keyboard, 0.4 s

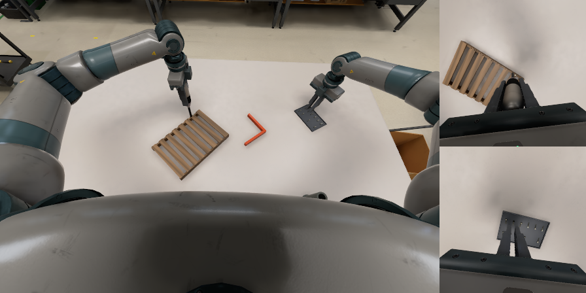R 468 672 527, 0 100 -1, 54 0 -84, 10. L -148 550 482, -1 100 1, 6 -1 100, 36. Base. Camera 711, 0 91 42, 100 0 0

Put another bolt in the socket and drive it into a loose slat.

R> d2 f8 w2 L> f1 w1 x36
